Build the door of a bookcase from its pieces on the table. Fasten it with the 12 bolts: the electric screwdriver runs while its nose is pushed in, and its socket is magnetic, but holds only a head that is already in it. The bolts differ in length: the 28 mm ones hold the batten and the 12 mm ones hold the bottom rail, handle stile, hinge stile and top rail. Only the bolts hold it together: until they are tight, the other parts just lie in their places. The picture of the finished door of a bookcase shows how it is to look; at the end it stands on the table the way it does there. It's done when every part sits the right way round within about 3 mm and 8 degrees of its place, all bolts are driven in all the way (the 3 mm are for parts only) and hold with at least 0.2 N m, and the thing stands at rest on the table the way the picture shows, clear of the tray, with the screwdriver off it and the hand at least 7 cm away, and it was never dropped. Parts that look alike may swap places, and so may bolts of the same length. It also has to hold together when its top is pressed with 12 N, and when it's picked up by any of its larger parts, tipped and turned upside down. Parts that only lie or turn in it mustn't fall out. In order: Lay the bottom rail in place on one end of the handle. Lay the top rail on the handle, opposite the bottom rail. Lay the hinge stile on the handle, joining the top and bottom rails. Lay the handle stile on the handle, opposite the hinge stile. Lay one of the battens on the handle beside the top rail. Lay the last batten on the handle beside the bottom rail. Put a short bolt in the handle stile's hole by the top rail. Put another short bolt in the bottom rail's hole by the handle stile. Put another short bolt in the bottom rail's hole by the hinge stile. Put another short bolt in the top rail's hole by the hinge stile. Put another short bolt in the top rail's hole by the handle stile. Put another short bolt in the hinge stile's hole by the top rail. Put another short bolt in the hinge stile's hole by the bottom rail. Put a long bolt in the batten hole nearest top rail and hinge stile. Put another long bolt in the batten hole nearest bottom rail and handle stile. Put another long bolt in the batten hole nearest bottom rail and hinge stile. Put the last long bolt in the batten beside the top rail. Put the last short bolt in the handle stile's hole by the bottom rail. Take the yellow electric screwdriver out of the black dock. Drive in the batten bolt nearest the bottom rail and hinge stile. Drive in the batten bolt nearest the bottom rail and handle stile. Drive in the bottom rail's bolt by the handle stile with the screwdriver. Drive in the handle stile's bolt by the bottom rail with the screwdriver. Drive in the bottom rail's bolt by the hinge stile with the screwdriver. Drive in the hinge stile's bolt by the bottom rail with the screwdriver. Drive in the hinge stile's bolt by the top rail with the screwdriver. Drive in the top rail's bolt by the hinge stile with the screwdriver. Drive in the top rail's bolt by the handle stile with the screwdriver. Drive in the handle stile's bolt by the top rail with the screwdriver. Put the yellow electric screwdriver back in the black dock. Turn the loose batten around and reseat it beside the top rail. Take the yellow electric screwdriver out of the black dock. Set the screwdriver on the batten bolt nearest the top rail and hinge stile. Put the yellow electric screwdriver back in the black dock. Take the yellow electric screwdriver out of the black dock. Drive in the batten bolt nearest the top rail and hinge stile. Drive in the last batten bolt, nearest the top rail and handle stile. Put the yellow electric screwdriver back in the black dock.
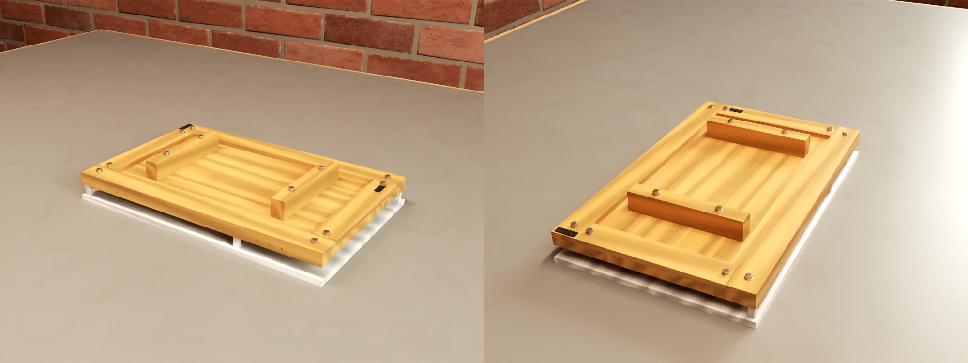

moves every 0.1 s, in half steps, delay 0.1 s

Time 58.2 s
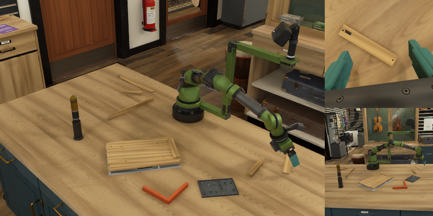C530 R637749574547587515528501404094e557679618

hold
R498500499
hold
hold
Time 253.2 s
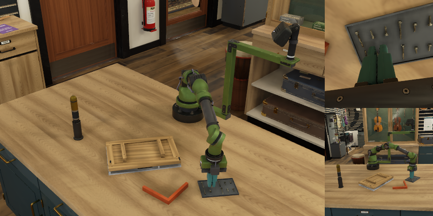C530 R549758542499600504600500509006e540682614

R405490516512472503500
R403492517510470502500
R401494516507470503500
R401494516506470502500
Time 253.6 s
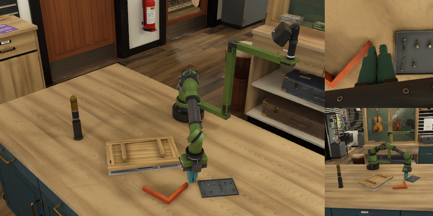C530 R529756545497599511596500530006e531682614

R399492516506468502500
R398490513506468502500
R400492514507470505500
R400492514508470507500
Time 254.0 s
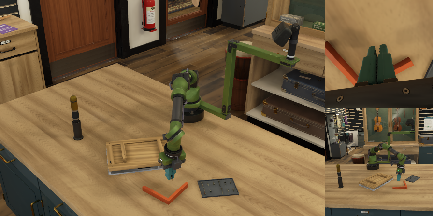C530 R507754548492599514586499551006e522681616

R400492514512470509500
R401492516513470512500
R403492517514470514500
R407490517517472517500
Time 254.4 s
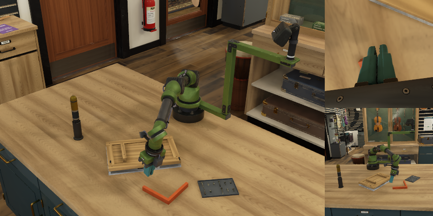C530 R485753552482596519573500569006e516686616

R412492516518474520500
R417492514517476522500
R422490512518478525500
R427490510517480526500
